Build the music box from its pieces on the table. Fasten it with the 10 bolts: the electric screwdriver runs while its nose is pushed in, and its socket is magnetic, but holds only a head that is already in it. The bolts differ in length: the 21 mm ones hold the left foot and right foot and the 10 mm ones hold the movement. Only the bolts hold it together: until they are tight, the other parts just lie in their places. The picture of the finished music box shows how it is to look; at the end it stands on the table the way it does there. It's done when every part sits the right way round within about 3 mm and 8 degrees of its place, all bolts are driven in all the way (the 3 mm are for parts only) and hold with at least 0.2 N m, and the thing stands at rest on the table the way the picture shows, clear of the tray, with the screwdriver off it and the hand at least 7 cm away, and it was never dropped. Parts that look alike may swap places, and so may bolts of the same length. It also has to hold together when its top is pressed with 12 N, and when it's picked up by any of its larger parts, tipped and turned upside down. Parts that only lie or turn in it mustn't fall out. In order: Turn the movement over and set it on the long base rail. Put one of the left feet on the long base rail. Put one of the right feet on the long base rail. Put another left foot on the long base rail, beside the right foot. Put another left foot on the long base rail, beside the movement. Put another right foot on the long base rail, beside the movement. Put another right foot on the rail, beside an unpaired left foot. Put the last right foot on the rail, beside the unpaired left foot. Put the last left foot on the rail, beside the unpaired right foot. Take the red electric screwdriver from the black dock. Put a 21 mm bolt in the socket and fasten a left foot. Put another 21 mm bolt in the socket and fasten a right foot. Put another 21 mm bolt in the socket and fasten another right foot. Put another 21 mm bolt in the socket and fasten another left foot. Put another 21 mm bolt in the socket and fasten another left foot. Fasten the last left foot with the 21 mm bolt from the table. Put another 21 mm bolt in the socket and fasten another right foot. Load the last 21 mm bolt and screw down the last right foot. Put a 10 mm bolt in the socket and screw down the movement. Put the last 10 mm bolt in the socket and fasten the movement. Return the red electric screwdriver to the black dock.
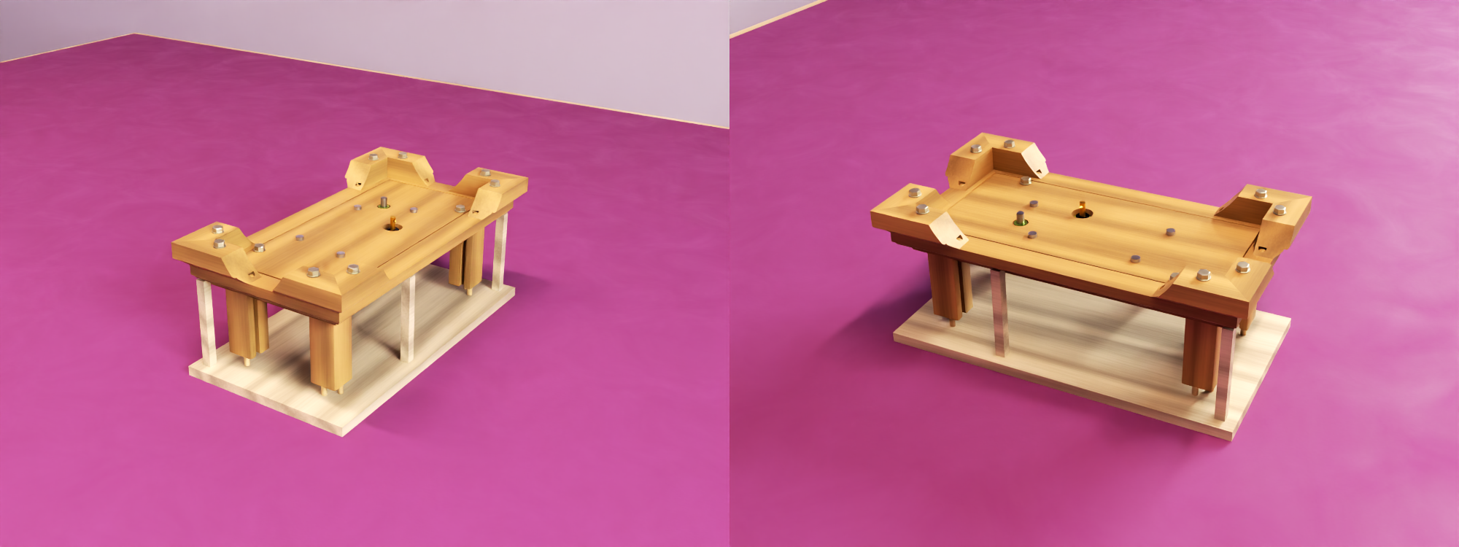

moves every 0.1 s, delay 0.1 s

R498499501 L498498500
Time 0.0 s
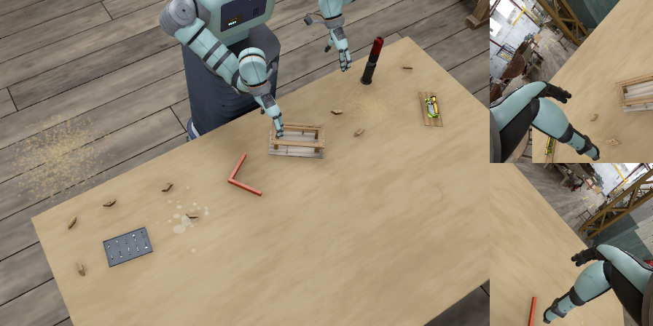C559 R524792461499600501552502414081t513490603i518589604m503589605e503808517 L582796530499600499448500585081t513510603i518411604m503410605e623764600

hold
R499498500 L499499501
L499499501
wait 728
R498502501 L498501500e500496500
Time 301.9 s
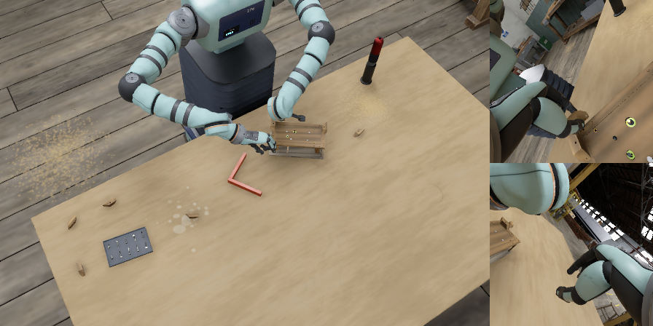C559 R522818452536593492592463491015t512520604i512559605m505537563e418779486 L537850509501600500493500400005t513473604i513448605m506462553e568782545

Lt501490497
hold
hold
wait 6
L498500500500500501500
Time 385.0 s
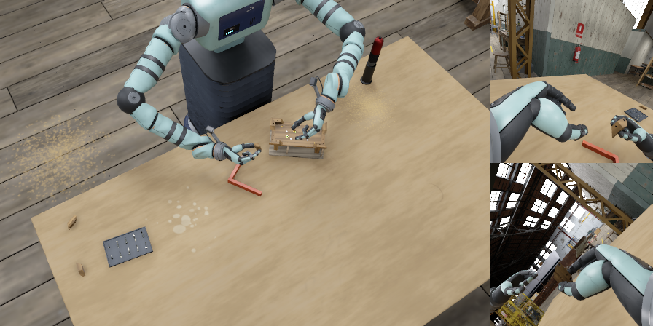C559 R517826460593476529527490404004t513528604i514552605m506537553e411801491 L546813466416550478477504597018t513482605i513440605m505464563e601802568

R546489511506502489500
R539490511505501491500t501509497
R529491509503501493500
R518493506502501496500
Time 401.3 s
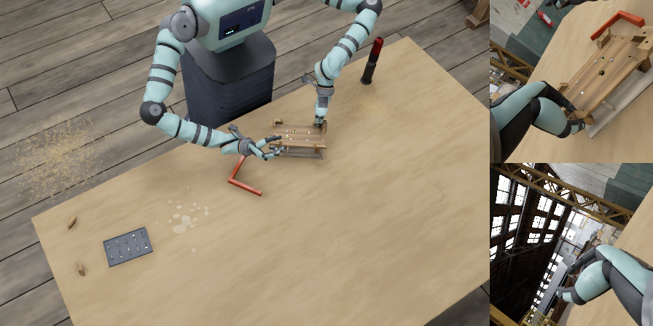C559 R533824464587457524524495403016t513520604i513559605m505536562e427814489 L572853505501600499509501600005t513474604i513449605m506462553e616788587

hold
hold
L500499501
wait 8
L500499501
L501499501
L501500501
L501500500
L500500500
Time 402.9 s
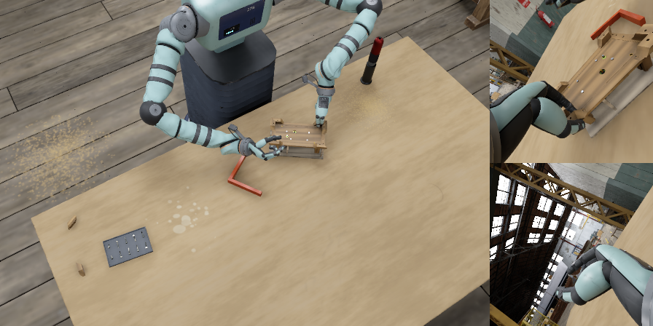C559 R533824464587457524524495403016t513520604i513559605m505536562e427814489 L573853505501600499509501600005t513474604i513449605m506462553e616789587

L500500500
L500500500
L500500500
L500501501
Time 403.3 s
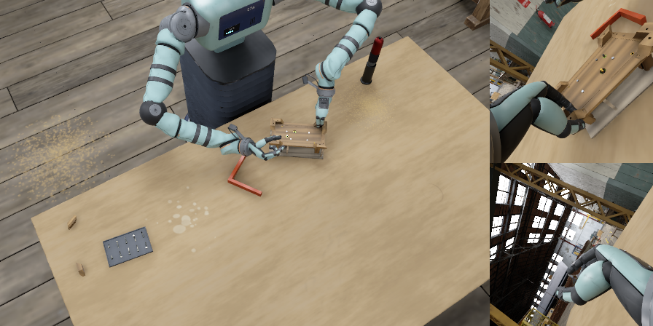C559 R533824464587457524524495403016t513520604i513559605m505536562e427814489 L573854505501600499509501600005t513474604i513449605m506462553e616789587

L500501501t500490497
L500501501
L500501501
L500502501
L500499501
hold
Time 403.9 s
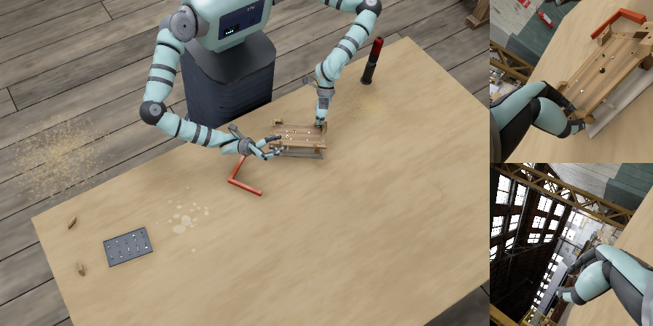C559 R533824464587457524524495403016t513520604i513559605m505536562e427814489 L573854505501600499509501600006t513474604i513449605m506462553e616789587

hold
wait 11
Lt500494498i501506498
Lt500499500i500501500
Lt500501500i500499500
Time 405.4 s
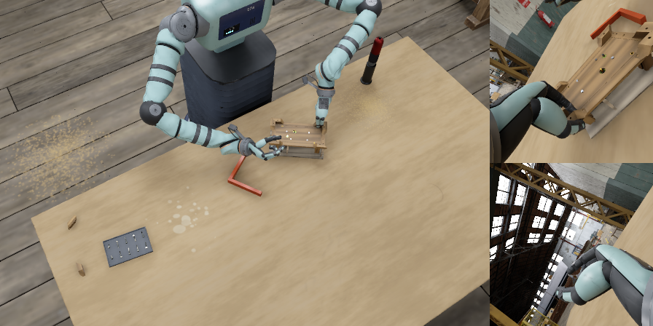C559 R533824464587457524524495403016t513520604i513559605m505536562e427814489 L573854505501600499509501600006t513474604i513449605m506462553e616789587

Lt500501500i500499500
Lt500502500i500498500
Lt500502500i500497500
Lt500504500i500494500m500500502
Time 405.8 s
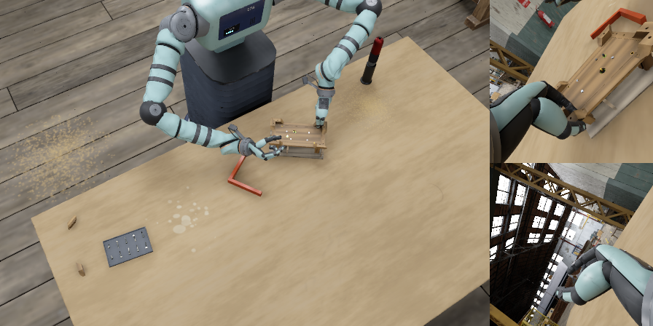C559 R533824464587457524524495403016t513520604i513559605m505536562e427814489 L573854505501600499509501600009t513476604i513448605m506462553e616789587

Li500493500m500500503
Li500494500m500500505
Li499495500m500500505
L500497501m500500505
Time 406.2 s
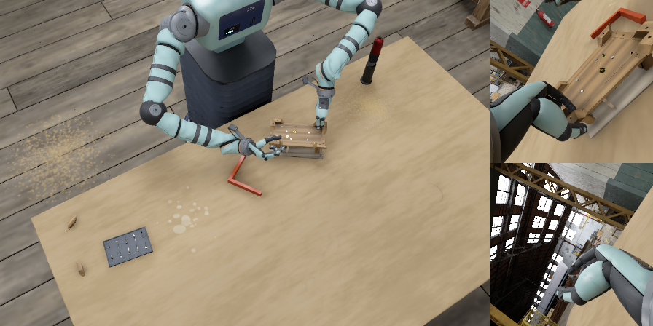C559 R533824464587457524524495403016t513520604i513559605m505536563e427814489 L573854505501600499509501600015t513480604i513441605m506462557e616789587

L500492500i499498501m500501504
L500488500i500501501
L499486501i500502500
L499487502m499500501
